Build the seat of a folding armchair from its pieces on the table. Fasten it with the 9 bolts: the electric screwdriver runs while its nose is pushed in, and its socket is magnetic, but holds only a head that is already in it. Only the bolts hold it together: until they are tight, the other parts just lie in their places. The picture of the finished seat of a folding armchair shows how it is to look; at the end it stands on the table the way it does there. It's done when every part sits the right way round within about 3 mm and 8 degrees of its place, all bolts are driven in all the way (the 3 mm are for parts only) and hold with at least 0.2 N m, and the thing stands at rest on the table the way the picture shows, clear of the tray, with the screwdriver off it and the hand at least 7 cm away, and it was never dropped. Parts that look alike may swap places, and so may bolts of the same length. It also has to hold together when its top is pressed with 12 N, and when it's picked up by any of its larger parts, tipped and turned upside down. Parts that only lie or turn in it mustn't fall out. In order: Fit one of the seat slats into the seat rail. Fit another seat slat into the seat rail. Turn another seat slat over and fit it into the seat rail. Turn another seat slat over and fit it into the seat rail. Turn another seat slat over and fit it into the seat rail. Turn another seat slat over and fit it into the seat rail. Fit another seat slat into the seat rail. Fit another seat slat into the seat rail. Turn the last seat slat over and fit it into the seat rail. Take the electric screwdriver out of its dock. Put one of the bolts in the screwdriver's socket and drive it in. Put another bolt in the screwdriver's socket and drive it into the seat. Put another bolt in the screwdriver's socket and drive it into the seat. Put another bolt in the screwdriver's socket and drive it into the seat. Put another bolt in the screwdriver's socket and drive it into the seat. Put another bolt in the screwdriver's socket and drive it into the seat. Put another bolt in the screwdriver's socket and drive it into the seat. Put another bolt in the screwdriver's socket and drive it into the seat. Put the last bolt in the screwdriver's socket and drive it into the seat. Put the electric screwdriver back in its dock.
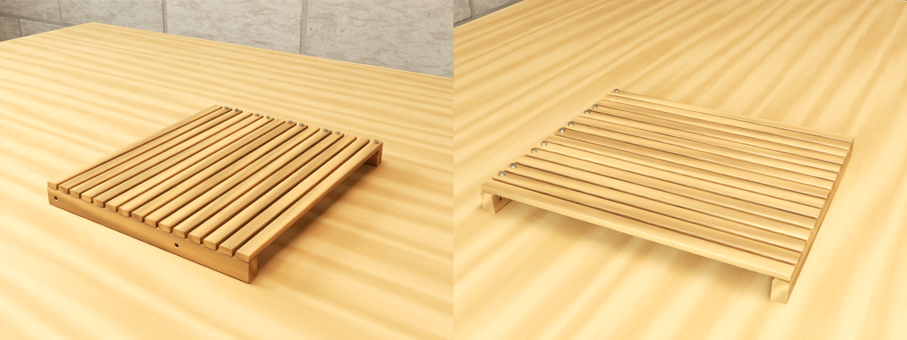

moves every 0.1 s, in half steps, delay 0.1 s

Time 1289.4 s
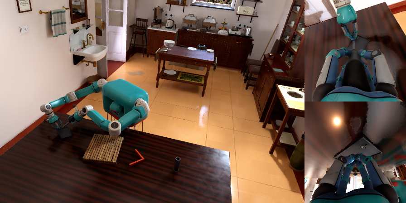C529 R320816667549586487577465554000t500493625i507500625m500506624r494500624e330774737 L353787659431569522491461592022t500519622i520500622m500483622r485500622e450765609

Lt501481489i467494477m506533476r523494485
Lt501481489i467494477m506533476r523494485
R501496501503506503500t500506497i493500496m500494497r506500496 L510496493504496496500t501481489i467494477m506533476r523494485
R501496501510514507500t500501498i498500498m500500499r501500498 L526494481509488492500t501481489i467494477m506533476r523494485
R503494503517526512500t500496498i504500498m500505499r495500498 L546492465513480485500t501481489i467494477m506532476r523494485
R506492503522538518500t500495498i505500498m500506499r494500499 L565490449520470478500t501481489i467494477m506532476r523494485
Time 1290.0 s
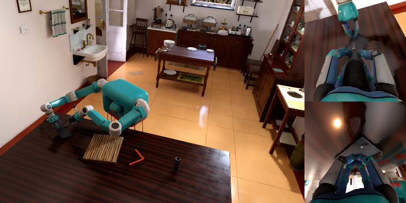C529 R320816667547587487579465551000t500493625i507500625m500506624r494500624e330774738 L354787658432570522488460591022t500519622i520500622m500483622r485500622e451765608

R507492504525546521500t500496499i504500499 L575488440525464474500t501481489i467494476m506533476r523494485
R506492503525550523500 L578486437523462472500t501481489i467494476m506533476r523494485
R504494504523552525500 L578488437521460472500t501481489i467494477m506532476r523494485
R506492503519554526500 L580490436519460474500t501481489i467494477m506532476r523494485
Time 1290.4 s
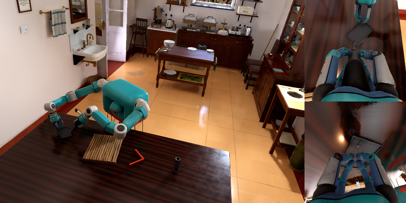C529 R321815668529595492595472514011t500488623i512500623m500512623r488500623e329774740 L371786645441578518457450575022t500518622i520500622m500483622r485500622e462764600

R506492503516554526500 L578490434519458474500t501481489i467494477m506532476r523494485
R506492503513550526500 L577490433519456474500t501481489i467494477m506533476r523494485
R503494503509542521500 L577488433518456475500t501481489i467494477m506533476r523494485
R503494503505530514500 L578486434515456475500t501481489i467494477m506532476r523494485
